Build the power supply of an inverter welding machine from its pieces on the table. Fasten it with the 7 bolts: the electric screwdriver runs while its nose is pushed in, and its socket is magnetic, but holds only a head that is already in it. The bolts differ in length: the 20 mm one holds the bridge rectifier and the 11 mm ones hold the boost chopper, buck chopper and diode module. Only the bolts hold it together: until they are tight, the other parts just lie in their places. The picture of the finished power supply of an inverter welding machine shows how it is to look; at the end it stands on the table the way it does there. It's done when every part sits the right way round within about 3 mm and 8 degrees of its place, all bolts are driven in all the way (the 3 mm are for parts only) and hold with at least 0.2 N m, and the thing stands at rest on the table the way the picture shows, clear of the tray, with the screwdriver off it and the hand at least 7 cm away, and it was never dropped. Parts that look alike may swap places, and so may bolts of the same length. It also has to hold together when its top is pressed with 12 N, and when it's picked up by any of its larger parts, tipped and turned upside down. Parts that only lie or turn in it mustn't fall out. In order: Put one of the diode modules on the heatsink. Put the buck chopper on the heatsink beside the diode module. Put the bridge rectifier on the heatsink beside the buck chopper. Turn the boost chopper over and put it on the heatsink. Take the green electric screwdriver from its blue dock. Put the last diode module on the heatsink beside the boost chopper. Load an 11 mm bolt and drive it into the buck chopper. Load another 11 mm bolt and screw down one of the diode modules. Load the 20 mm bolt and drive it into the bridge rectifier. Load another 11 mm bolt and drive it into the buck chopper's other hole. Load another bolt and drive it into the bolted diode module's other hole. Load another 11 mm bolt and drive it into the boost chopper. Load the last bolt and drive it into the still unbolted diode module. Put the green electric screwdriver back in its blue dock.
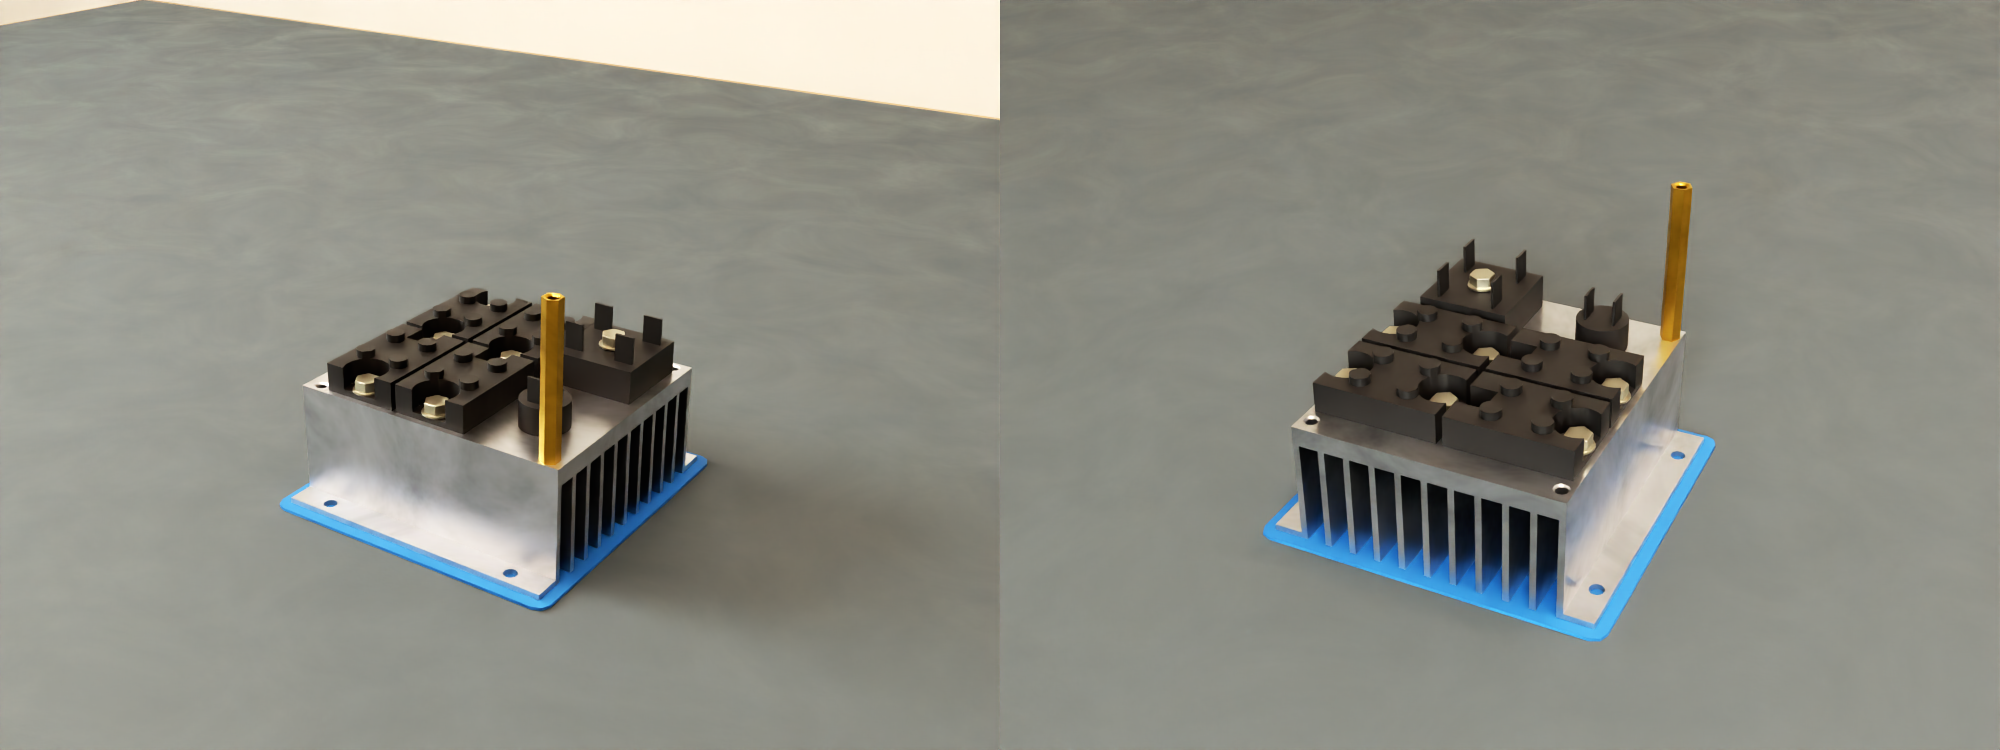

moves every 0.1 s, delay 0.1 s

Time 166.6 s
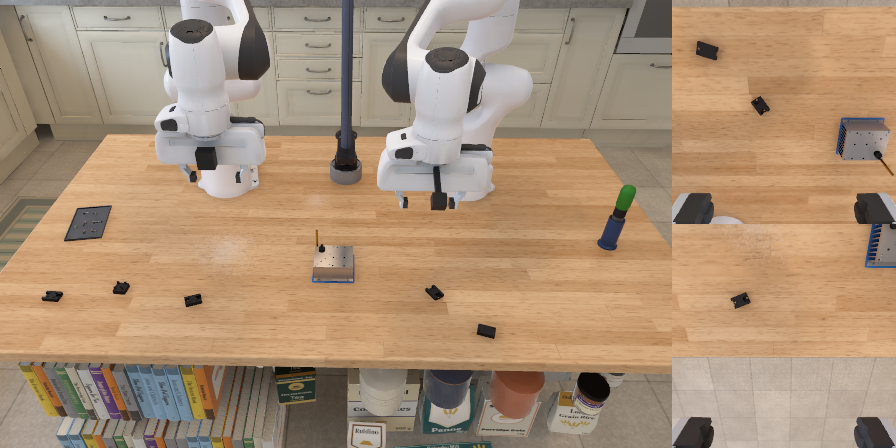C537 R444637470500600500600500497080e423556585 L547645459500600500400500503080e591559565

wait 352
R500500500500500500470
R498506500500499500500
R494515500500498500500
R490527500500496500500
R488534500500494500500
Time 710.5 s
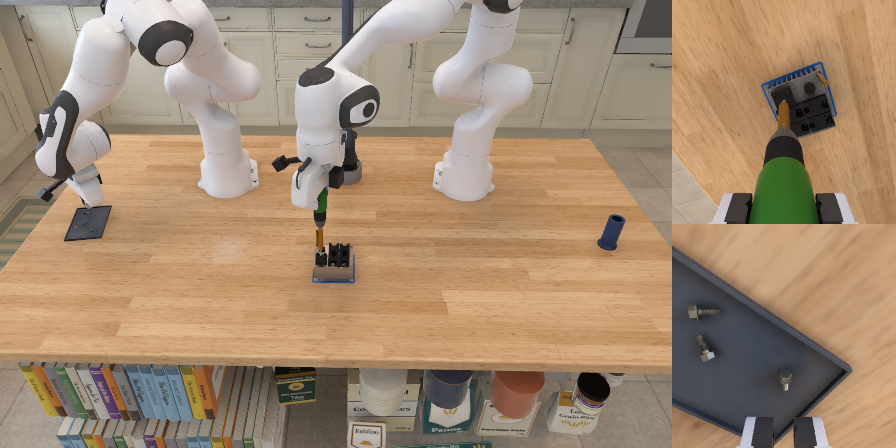C537 R327713558500600500431500573011e404579538 L493666493500600500539500592035e580564557

hold
hold
hold
hold
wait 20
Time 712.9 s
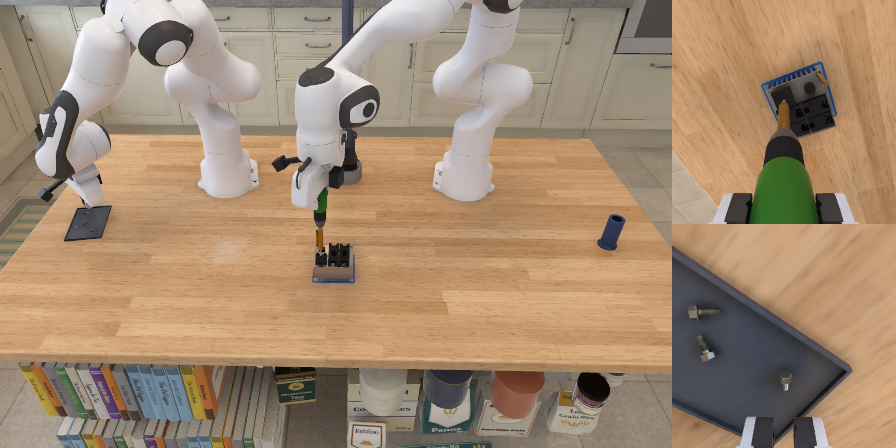C537 R327713558500600500431500573011e404579538 L493666493500600500539500592035e580564557

hold
hold
hold
hold
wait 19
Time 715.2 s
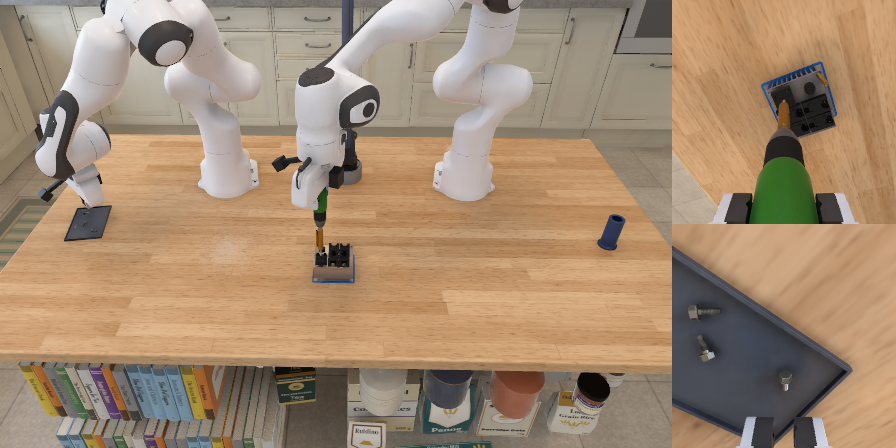C537 R327713558500600500431500573011e404579538 L493666493500600500539500592035e580564557

hold
hold
hold
hold
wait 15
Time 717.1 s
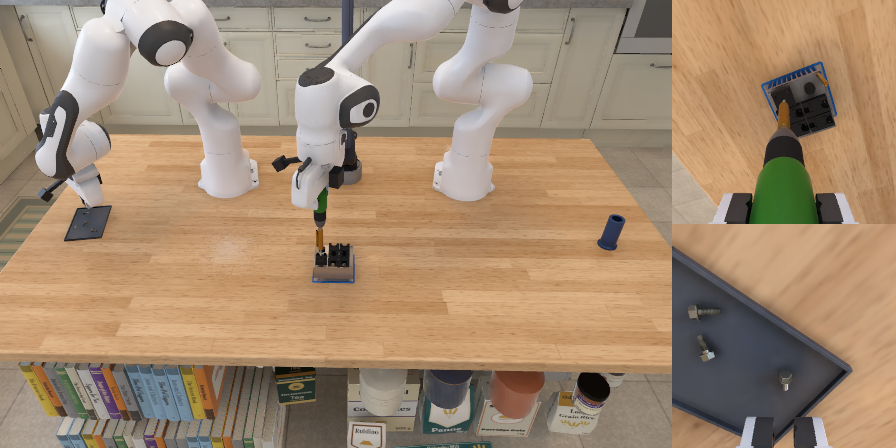C537 R327713558500600500431500573011e404579538 L493666493500600500539500592035e580564557

hold
hold
hold
hold
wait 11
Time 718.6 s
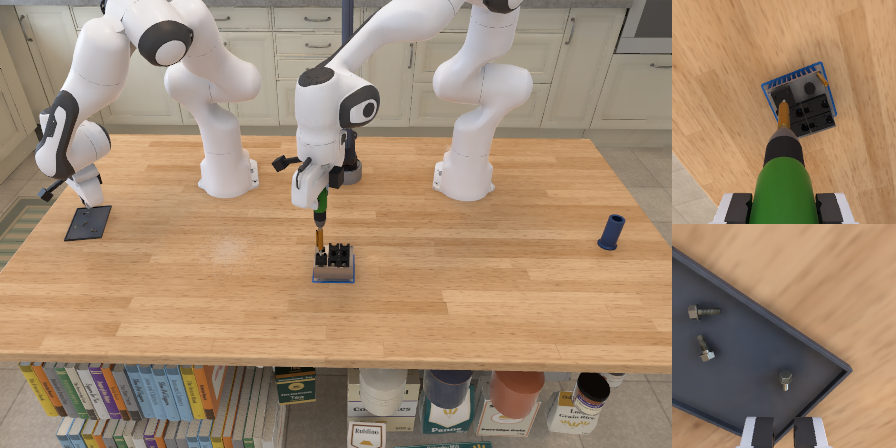C537 R327713558500600500431500573011e404579538 L493666493500600500539500592035e580564557

hold
hold
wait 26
R500501500 L500500499
R501504500
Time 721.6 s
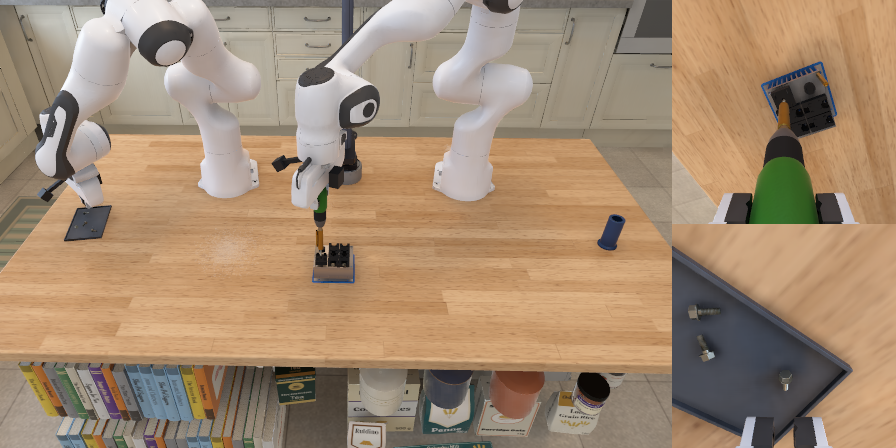C537 R327713558500600499431500573011e404579538 L493666493500600500539500592035e580564557

R501508500 L501501499
R500510501500499500500 L500502500
R499510501 L500504500
R500509500 L500504500
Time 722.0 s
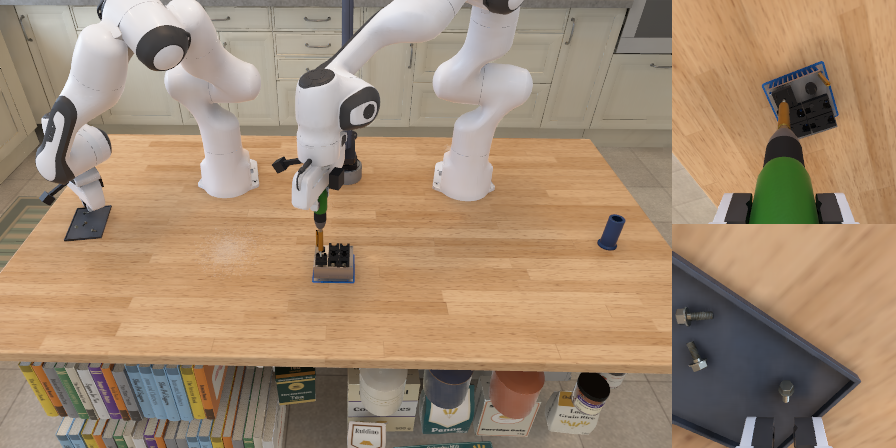C537 R327717558500600500431500572011e402582536 L493668493500600500539500592035e580564556

R500508500 L501503500
R500505500 L500502500
R500503499 L500501500
R499502499
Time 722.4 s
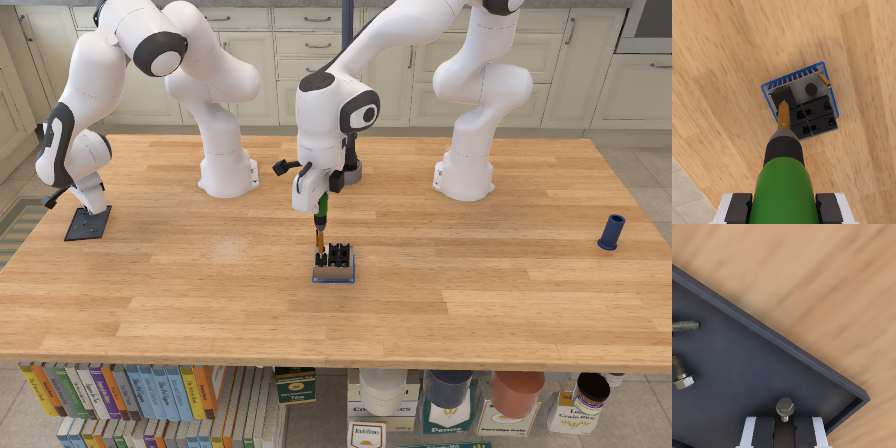C537 R327719558500600500431500572011e400584534 L493669493500600500539500592035e580565555

R499501500
hold
hold
hold
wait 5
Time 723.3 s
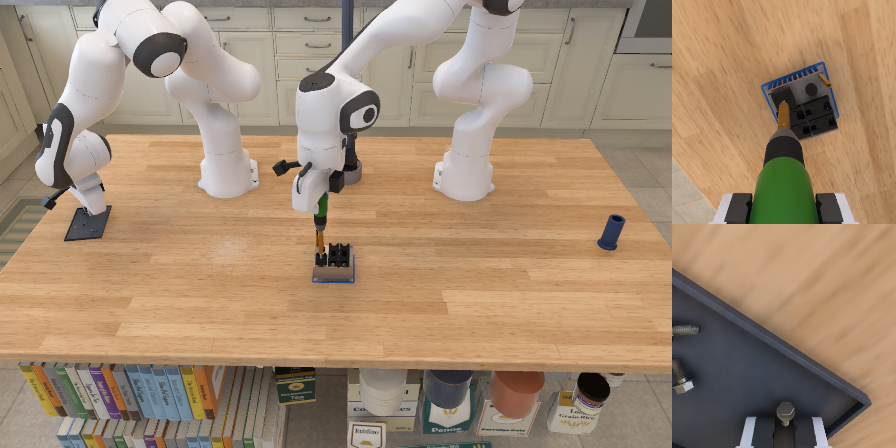C537 R327720558500600500431500572011e400584534 L493669493500600500539500592035e580565556

hold
hold
hold
hold
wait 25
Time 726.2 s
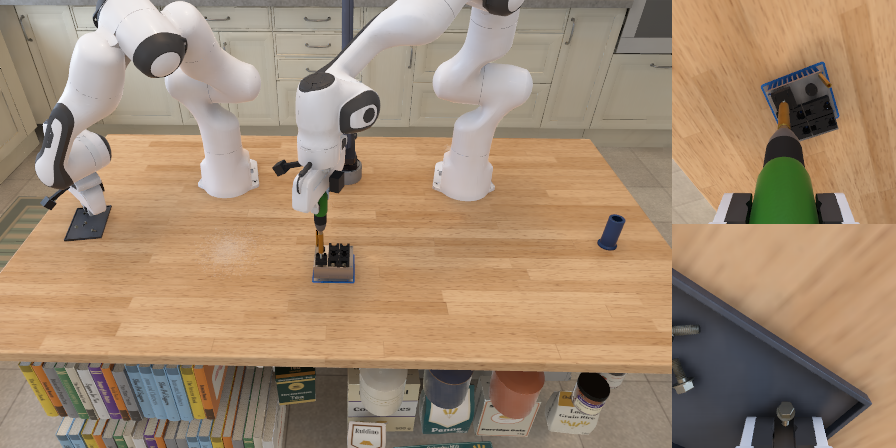C537 R327720558500600500431500572011e400584534 L493669493500600500539500592035e580565556

hold
hold
hold
hold
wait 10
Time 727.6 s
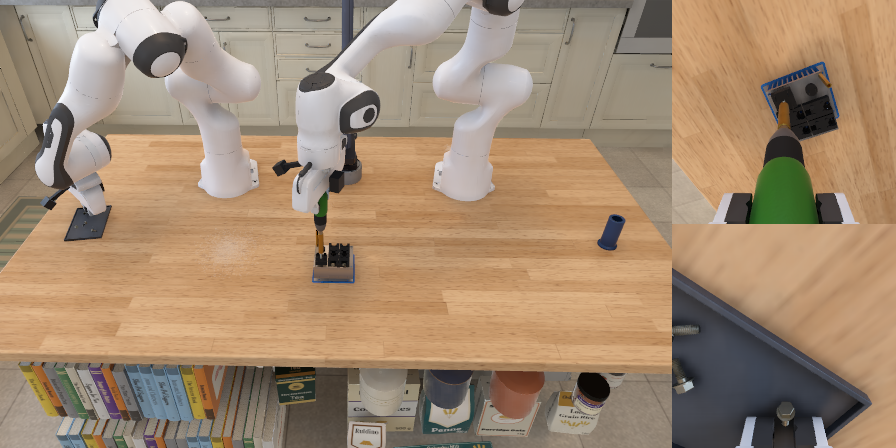C537 R327720558500600500431500572011e400584534 L493669493500600500539500592035e580565556

hold
hold
hold
hold
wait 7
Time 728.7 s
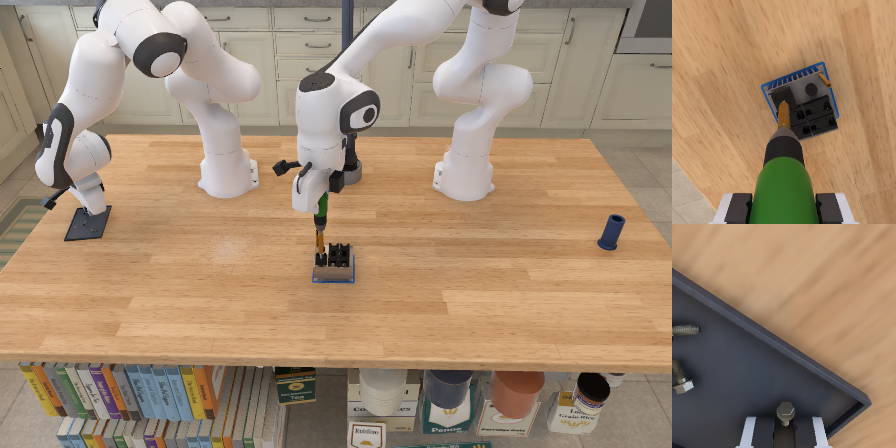C537 R327720558500600500431500572011e400584534 L493669493500600500539500592035e580565556

hold
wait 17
L500500500
L500502500
L501504501
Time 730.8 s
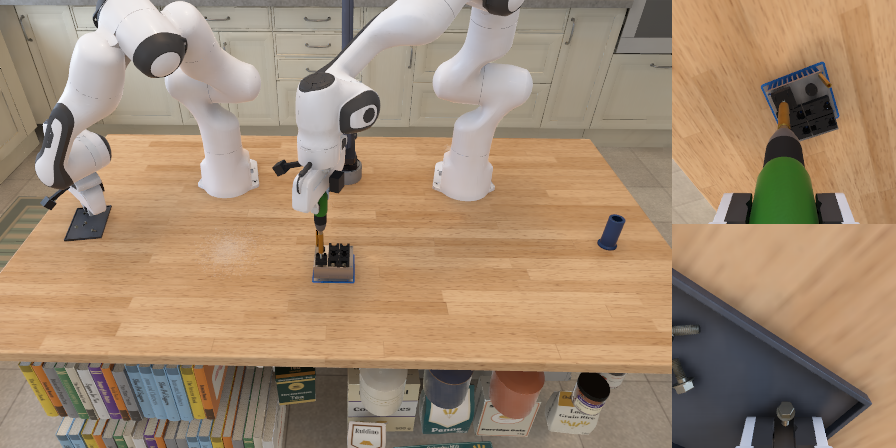C537 R327720558500600500431500572011e400584534 L493669493500600500539500592035e580565555

R500500499 L501505501
L500506500
L500506499
L500506500
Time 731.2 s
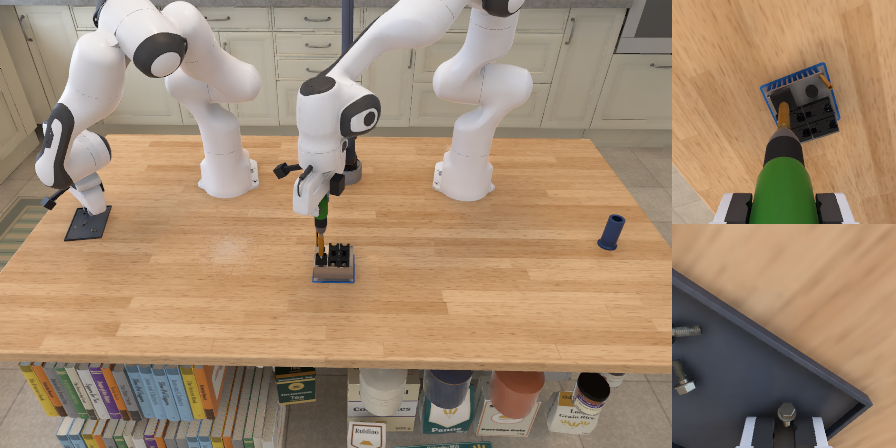C537 R327720558500600500431500572011e400584534 L493671493500600500539500592035e580565555

L500506500
L500507501
L500506501
hold
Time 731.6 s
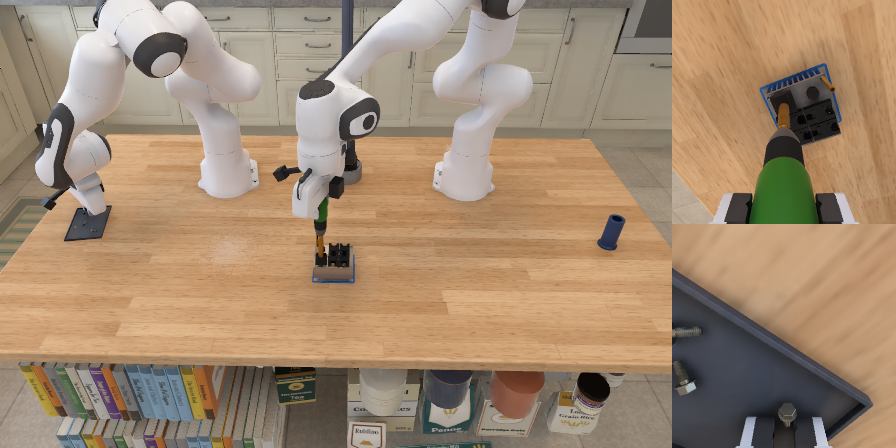C537 R327720558500600500431500572011e400584534 L493673493500600500539500592035e579566553

hold
L500505500
hold
hold
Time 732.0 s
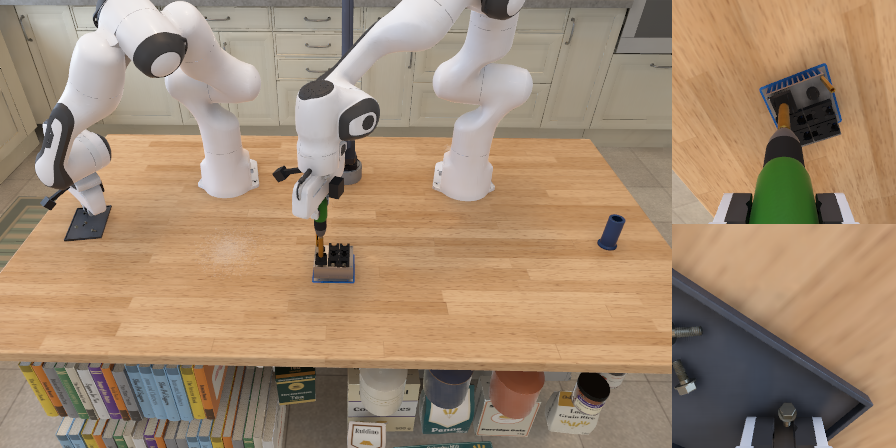C537 R327720558500600499431500572011e400584534 L493673493501600500539499592035e579566553

L501505500
hold
hold
L500505500
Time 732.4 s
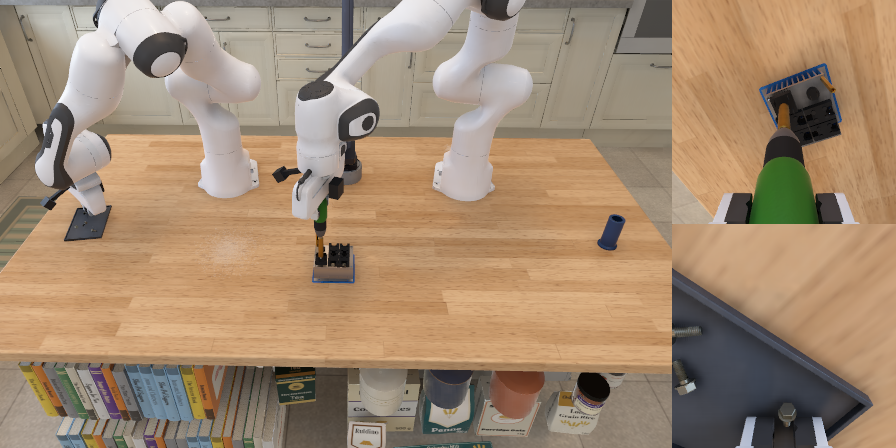C537 R327720558500600499431500572011e400584534 L493673493500600501539499592035e579566553

hold
L500505500
hold
hold
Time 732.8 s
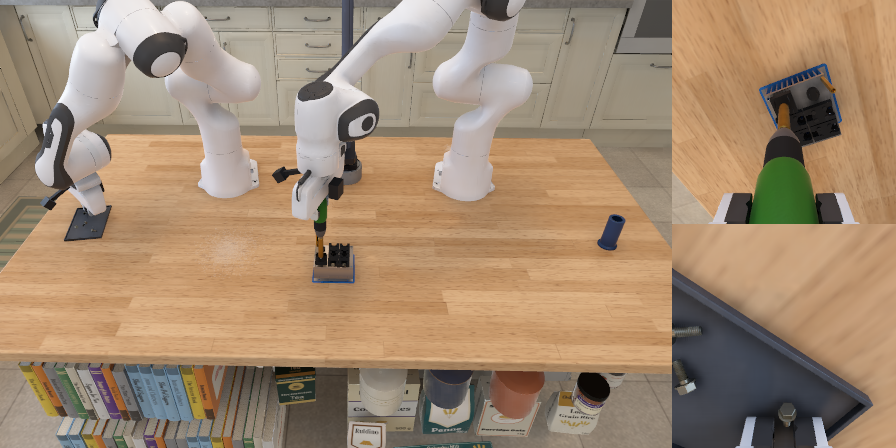C537 R327720558500600499431500572011e400584534 L493673493501600501539499592035e579566553

L500505500
hold
L501505500
hold
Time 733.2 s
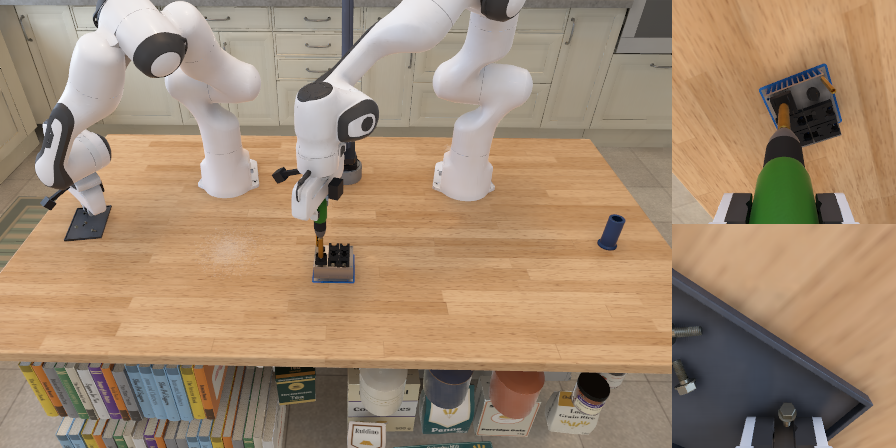C537 R327720558500600499431500572011e400584534 L493673493501600501539499592035e579566553

L501505500
hold
L501505500
hold
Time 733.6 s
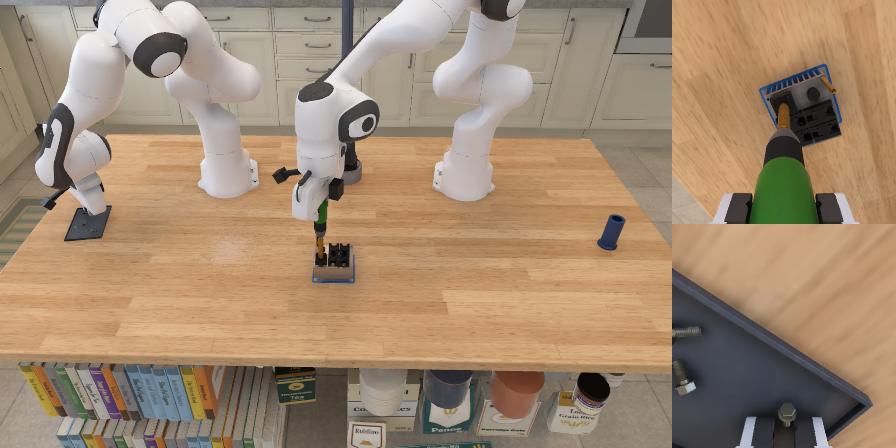C537 R327720558500600499431500572011e400584534 L493674493500600501539499592035e579566553

L501505500
hold
hold
hold
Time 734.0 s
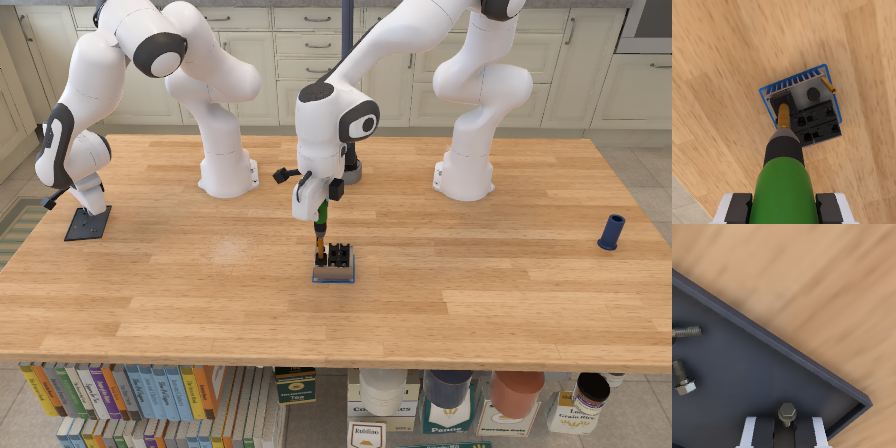C537 R327720558500600499431500572011e400584534 L493674493500600501539499592035e579566553

hold
hold
hold
hold
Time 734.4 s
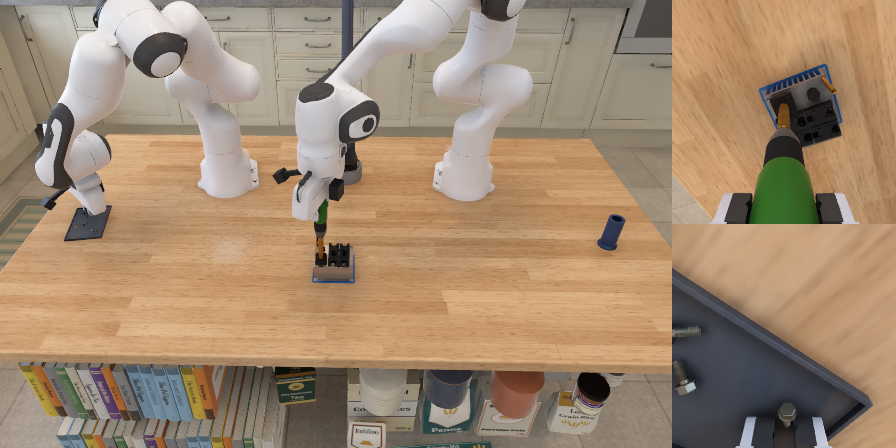C537 R327720558500600499431500572011e400584534 L493674493500600501539499592035e579566553

hold
hold
hold
hold
